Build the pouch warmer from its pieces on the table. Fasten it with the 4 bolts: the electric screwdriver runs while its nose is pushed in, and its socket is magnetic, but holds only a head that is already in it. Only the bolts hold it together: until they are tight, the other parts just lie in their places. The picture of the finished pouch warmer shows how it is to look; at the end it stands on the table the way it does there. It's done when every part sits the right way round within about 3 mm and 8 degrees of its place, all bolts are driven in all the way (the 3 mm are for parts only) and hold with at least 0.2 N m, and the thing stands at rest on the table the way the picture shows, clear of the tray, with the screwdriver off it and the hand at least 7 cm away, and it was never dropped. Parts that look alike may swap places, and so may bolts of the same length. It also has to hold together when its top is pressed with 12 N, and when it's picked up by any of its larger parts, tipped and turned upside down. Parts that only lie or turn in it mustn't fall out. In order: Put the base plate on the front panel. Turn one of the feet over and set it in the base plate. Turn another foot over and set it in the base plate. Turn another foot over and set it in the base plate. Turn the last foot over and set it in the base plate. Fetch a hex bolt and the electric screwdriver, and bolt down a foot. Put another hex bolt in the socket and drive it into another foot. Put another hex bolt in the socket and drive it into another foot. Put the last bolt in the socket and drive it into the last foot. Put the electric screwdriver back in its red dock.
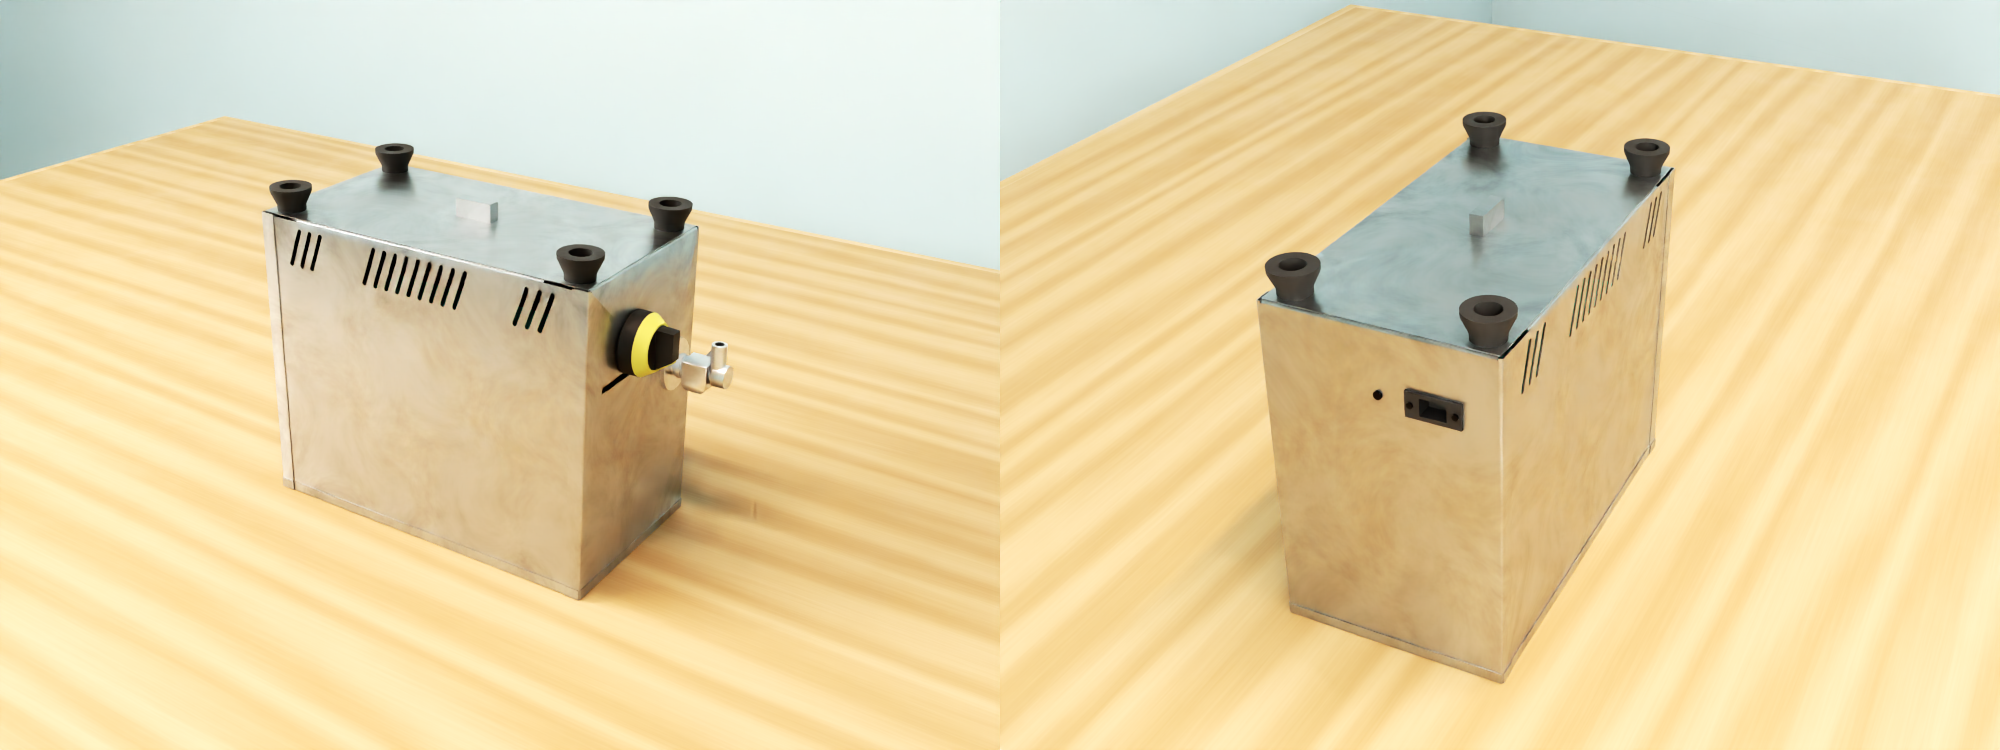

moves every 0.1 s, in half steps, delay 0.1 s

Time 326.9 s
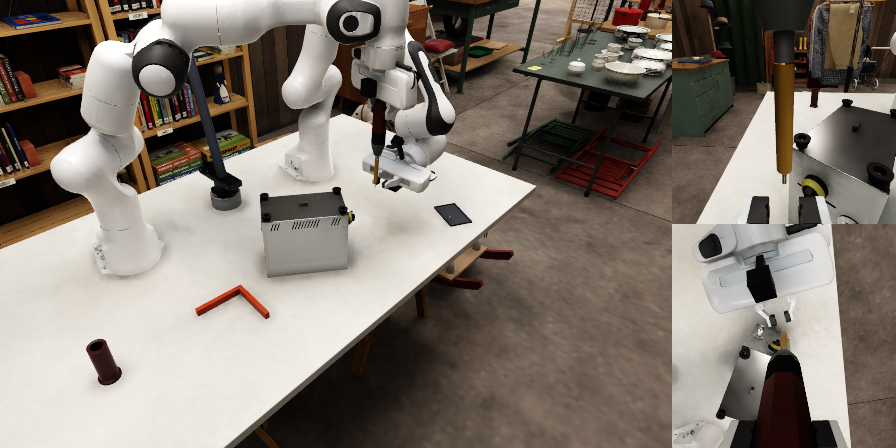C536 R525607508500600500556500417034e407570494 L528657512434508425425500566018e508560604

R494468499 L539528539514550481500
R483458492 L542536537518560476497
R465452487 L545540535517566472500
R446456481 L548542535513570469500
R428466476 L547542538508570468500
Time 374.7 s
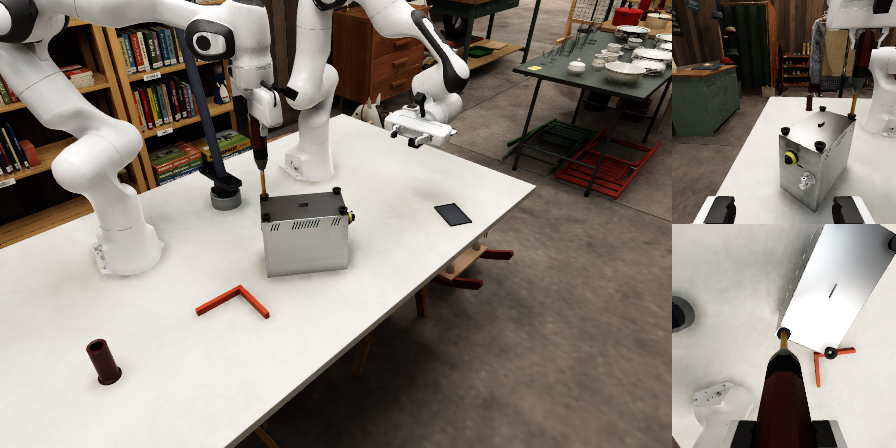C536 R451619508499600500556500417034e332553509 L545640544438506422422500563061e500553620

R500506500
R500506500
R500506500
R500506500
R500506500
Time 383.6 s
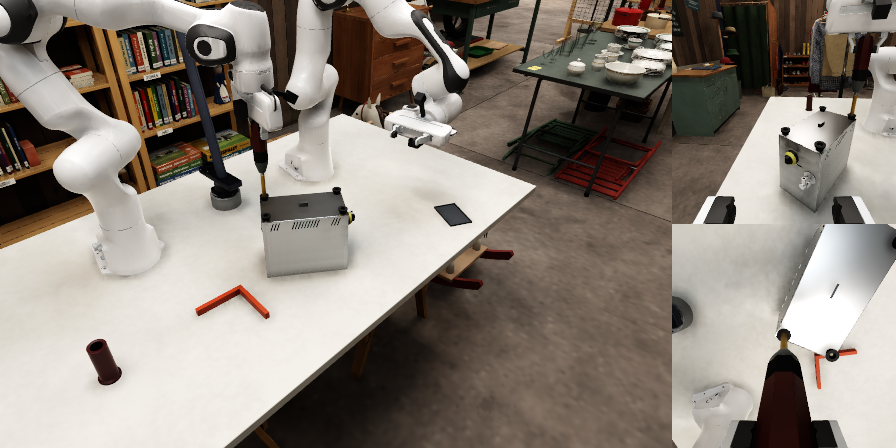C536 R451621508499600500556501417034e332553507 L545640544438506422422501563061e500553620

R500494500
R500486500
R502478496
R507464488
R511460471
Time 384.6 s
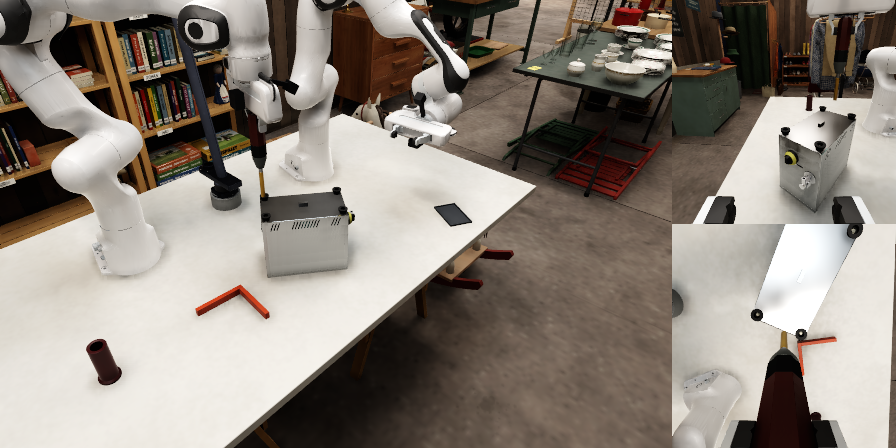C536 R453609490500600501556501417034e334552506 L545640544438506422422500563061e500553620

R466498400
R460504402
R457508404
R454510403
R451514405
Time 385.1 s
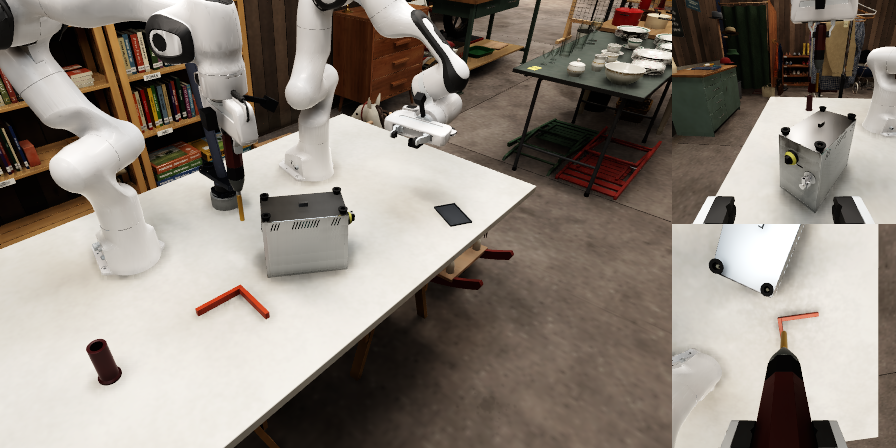C536 R443610464500600501556501417034e330553505 L545640544438506422422501563061e500553620

R446518406
R444520410
R443520413
R442520414
R440520415
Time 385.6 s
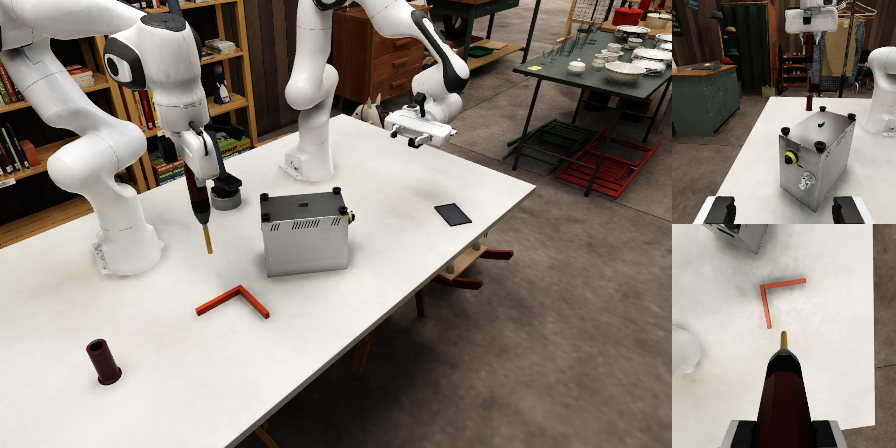C536 R429616440500600501556501417034e328554505 L545640544438506422422500563061e500553620

R437524417
R435526421
R430528424
R429530427
R427532428
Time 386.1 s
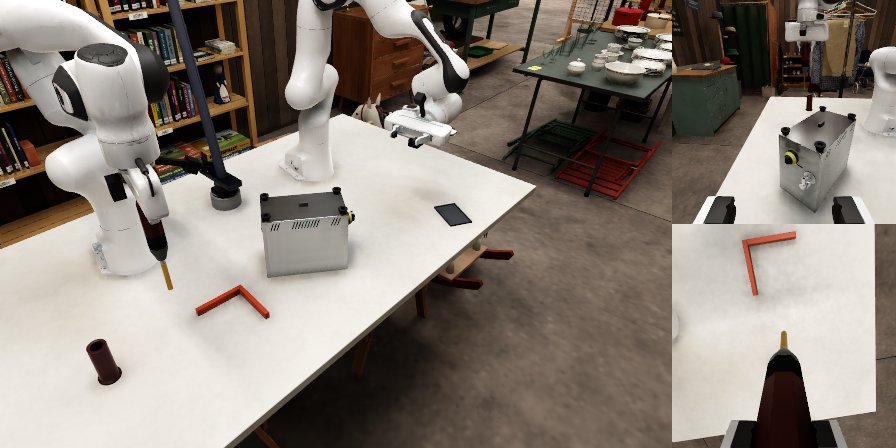C536 R411623419500600501556501417034e328554504 L545640544438506422422501563061e500553620

R426532429
R423532436
R419534444
R419538458
R422538473
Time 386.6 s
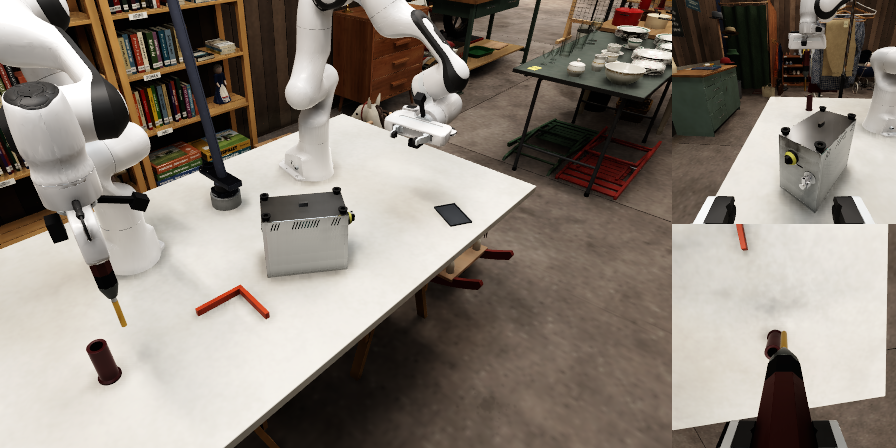C536 R391632403501600501556500417034e329553502 L545640544438506422422501563061e500553620

R433530487
R450520498
R471508503
R488502503
hold
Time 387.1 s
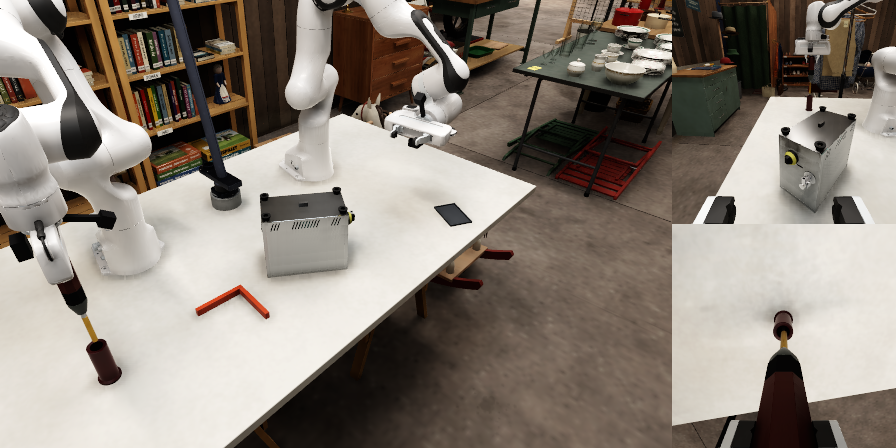C536 R377639400501600501556500417034e326554504 L545640544438506422422500563061e500553620

hold
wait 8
R500498500
R498504501
R498512501
R498526501
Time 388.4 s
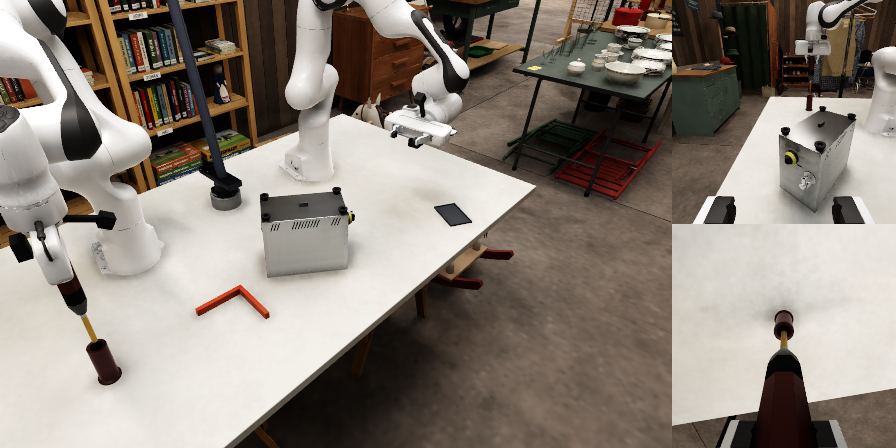C536 R377640401500600501556500417034e326554504 L545640544438506422422500563061e500553620

R500538500
R500554500
R500560500
R501564502
R503560501
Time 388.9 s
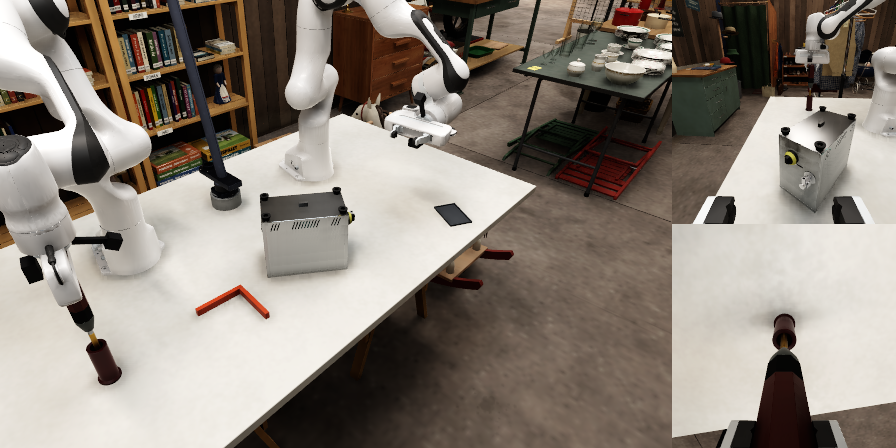C536 R377653401500600501556500417034e330553500 L545640544438506422422501563061e500553620

R501552502
R500540500
R500526500
R500518500
R500512500
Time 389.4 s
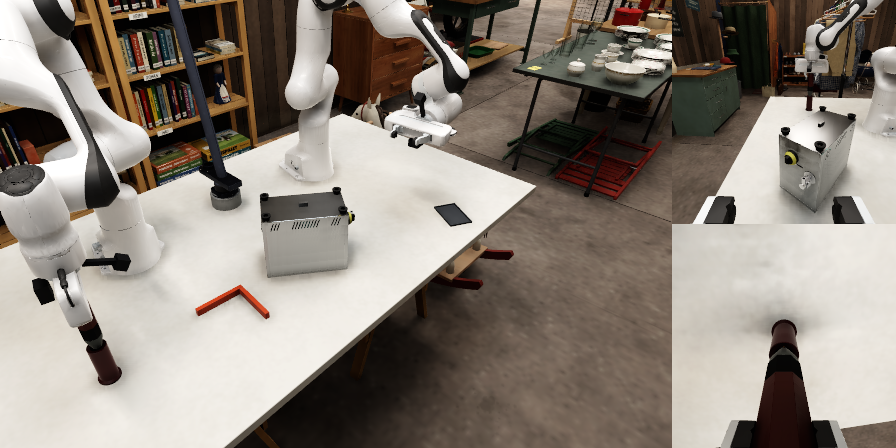C536 R377664401500600501556500417034e337551493 L545640544438506422422501563061e500553620

R500508500
R500506500
R500504500
hold
hold
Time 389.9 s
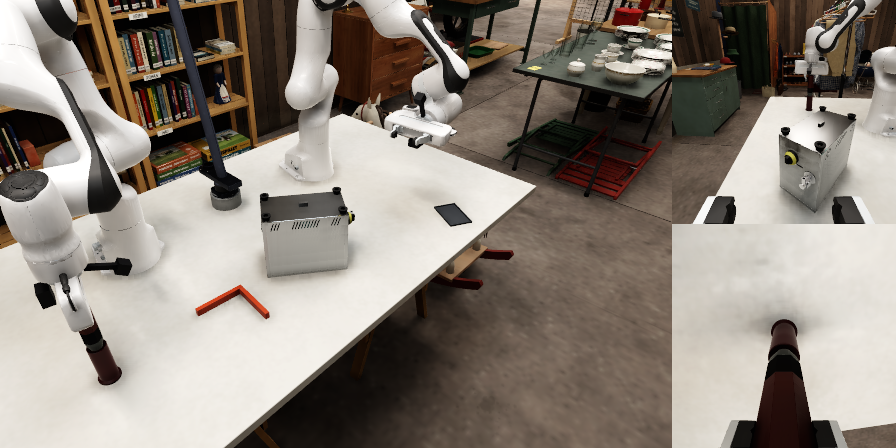C536 R377666400500600500556501417034e338551491 L545640544438506422422500563061e500553620

hold
hold
hold
hold
R501502502502500499526
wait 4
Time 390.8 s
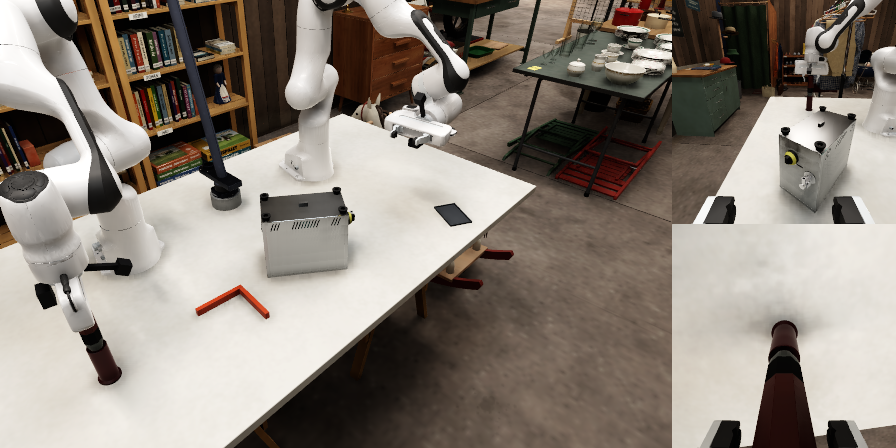C536 R377667401500600501556501417059e339551491 L545640544438506422422500563061e500553620

hold
R500498500
R500490500
R499478498
R499462498
R498448497
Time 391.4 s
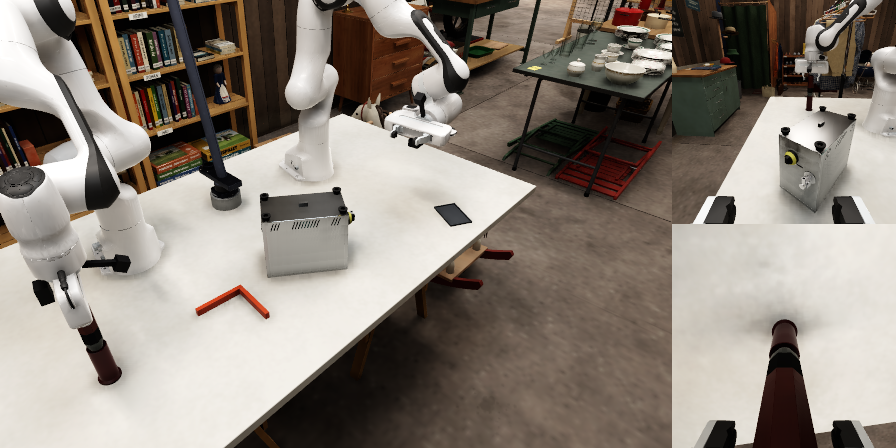C536 R377664401500600501556501417060e337551493 L545640544438506422422500563061e500553620

R491436494
R480432492
R465434487
R457440486
R462454487
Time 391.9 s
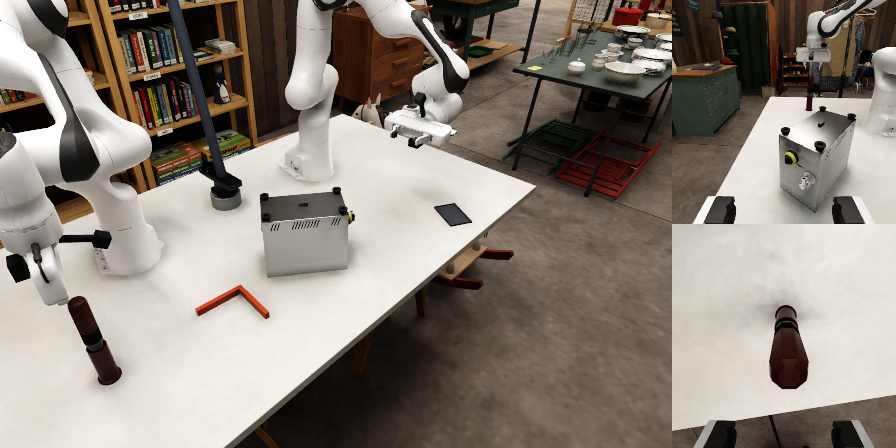C536 R372647398500600501556501417060e329553500 L545640544438506422422500563061e500553620

R474470491
R485488496
R493496497 L500500500
hold
hold
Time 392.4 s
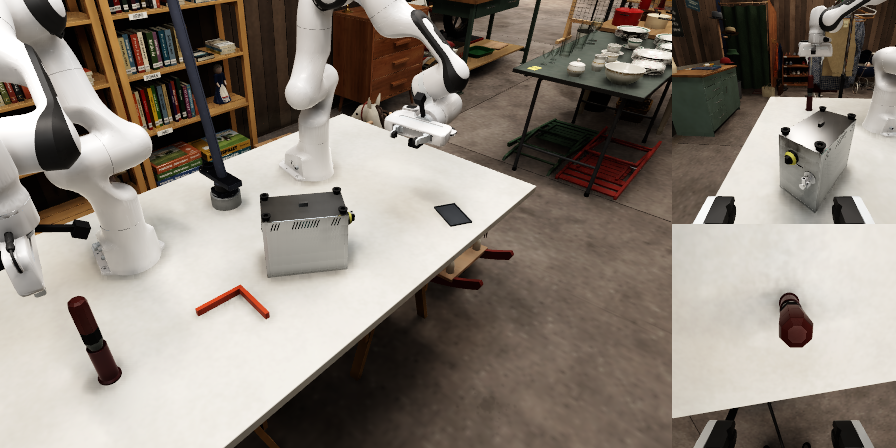C536 R367642397500600501556501417060e326554503 L545640544438506422422500563061e500553620

hold
hold
hold
hold
hold
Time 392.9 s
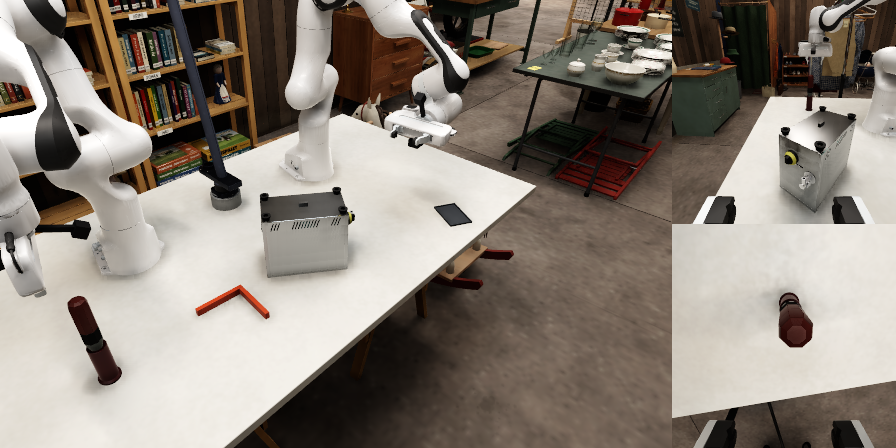C536 R367642397500600501556501417060e327554503 L545640544438506422422500563061e500553620

hold
hold
hold
hold
hold
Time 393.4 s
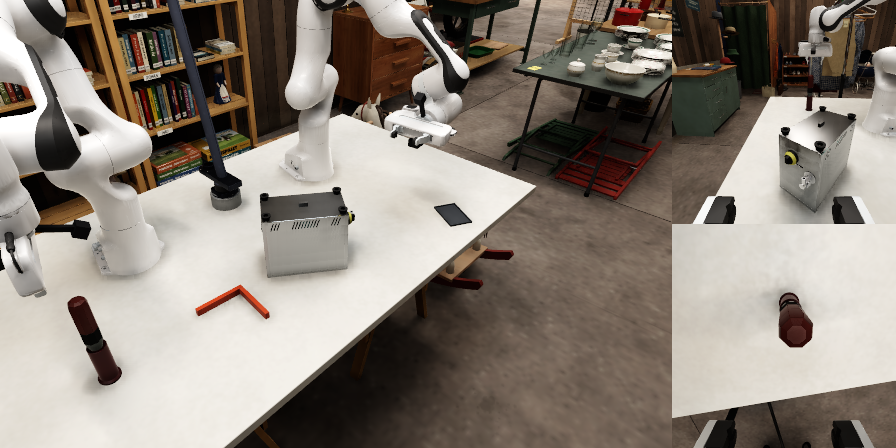C536 R367642397500600501556501417060e327554503 L545640544438506422422500563061e500553620

done
